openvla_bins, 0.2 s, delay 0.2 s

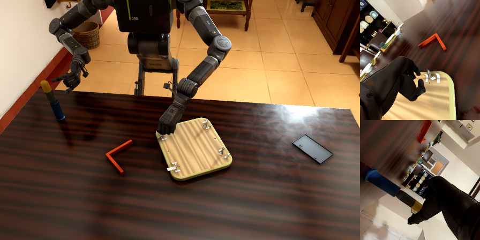R -571 -160 1309, -71 55 -43, 70 55 -46, 71, tips 16 -12 123, 15 106 124, 6 43 74, -10 40 66, -21 39 60. L -60 56 1225, -8 78 62, 64 -44 64, 3, tips 17 -34 107, 18 -61 108, 7 -44 74, -10 -40 66, -21 -39 59. Base. Camera 943, -1 -73 -68

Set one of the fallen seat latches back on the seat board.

128 128 128 128 128 128 190 128 128 128 128 128 128 128 128 128 128 128 128 128 128 128 125 128 132 128 128 128 10 128 128 128 128 128 128 128 128 128 128 128 128 128 128 128 128 128 128
